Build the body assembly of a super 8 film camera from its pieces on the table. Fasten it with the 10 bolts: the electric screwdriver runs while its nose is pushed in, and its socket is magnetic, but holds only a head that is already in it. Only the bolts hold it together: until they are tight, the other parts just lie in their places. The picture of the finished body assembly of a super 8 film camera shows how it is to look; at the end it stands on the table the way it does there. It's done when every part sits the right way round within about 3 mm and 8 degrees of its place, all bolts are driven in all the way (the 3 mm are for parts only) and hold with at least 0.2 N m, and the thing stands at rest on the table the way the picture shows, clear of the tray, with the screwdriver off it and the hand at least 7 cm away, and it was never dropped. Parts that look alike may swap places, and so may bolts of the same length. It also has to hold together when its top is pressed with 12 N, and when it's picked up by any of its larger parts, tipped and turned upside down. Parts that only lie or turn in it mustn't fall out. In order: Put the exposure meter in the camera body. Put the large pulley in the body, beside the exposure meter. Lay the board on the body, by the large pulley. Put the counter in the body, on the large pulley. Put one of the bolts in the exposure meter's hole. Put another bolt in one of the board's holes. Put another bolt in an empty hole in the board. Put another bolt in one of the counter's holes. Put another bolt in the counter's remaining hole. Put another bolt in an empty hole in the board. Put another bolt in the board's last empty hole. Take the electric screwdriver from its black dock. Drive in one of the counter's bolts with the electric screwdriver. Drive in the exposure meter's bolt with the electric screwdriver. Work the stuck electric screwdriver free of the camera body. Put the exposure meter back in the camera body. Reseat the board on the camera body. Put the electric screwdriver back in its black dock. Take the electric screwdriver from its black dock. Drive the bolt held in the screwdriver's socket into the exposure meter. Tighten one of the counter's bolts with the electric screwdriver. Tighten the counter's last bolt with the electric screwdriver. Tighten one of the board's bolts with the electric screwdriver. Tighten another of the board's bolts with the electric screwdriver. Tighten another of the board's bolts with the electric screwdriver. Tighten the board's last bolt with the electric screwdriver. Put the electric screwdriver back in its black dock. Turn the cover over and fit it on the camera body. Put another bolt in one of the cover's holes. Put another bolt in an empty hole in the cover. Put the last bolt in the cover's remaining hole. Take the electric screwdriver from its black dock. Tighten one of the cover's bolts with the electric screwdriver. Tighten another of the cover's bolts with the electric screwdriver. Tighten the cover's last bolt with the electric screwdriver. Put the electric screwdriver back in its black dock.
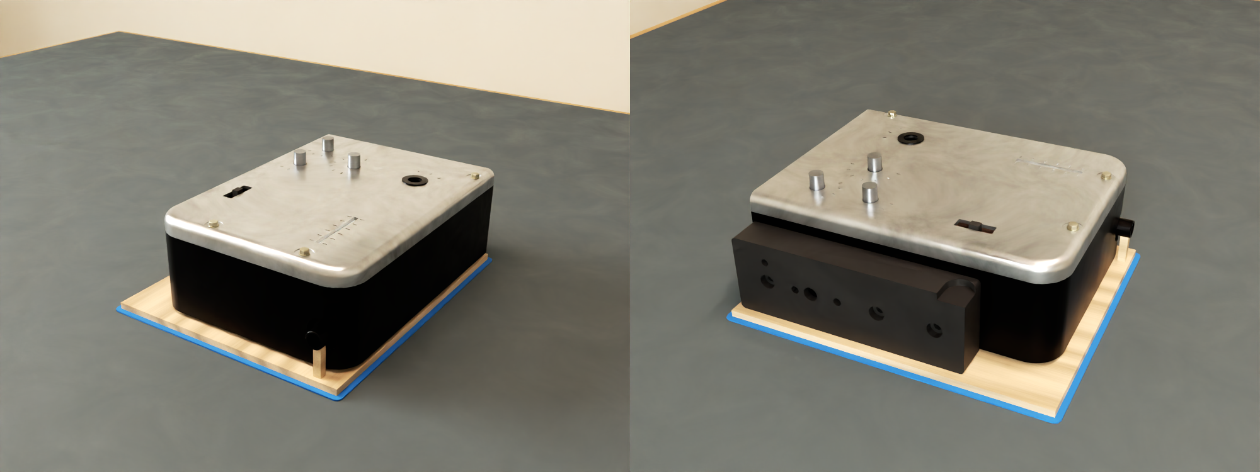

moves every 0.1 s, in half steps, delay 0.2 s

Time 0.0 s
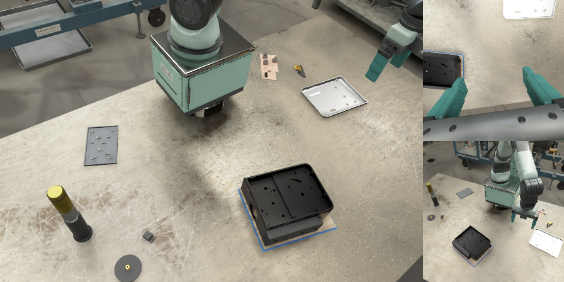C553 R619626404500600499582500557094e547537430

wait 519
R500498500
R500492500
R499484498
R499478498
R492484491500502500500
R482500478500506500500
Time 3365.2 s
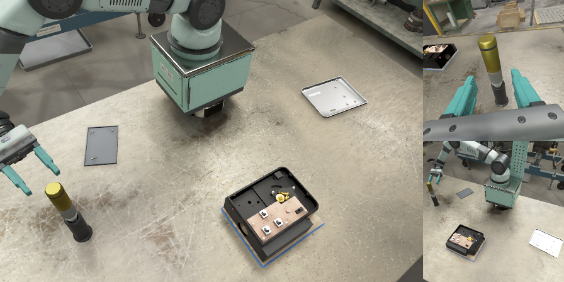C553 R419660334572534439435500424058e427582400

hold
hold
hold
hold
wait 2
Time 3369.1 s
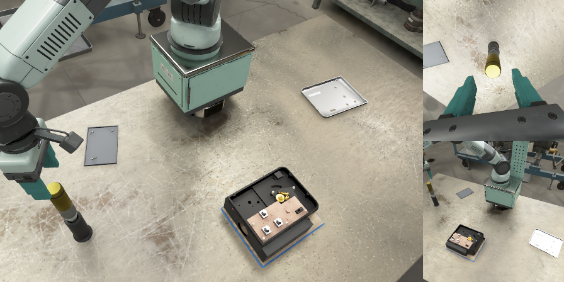C553 R430641325500600500509500400060e479552383

hold
hold
hold
hold
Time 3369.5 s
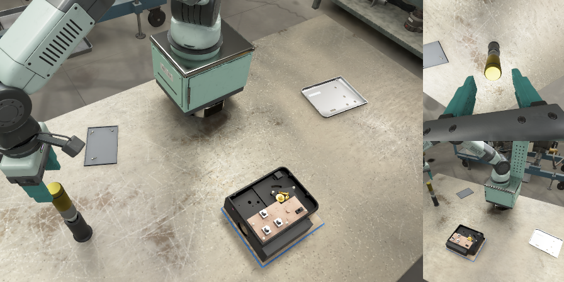C553 R430643325499600500508500400060e478552383

hold
hold
hold
hold
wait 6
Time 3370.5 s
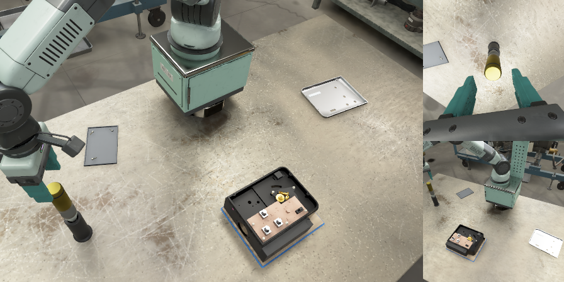C553 R430643325500600500508500400060e478552383

hold
hold
hold
hold
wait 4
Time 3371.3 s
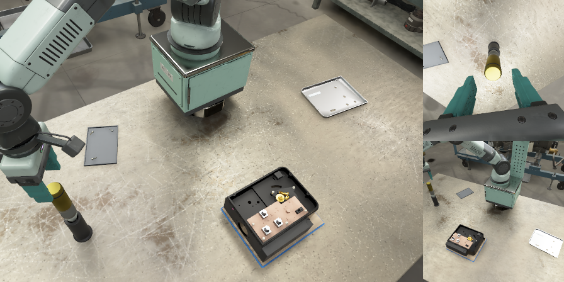C553 R430643325500600500508500400060e478552383

hold
hold
hold
hold
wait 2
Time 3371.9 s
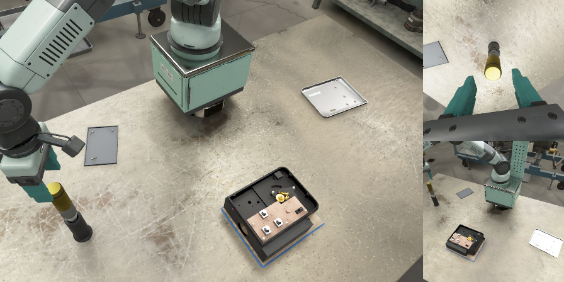C553 R430643325500600500508500400060e478552383

hold
hold
hold
hold
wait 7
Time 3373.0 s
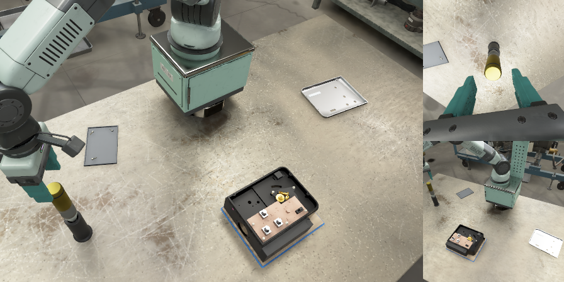C553 R430643325500600500508500400060e478552383

hold
hold
hold
hold
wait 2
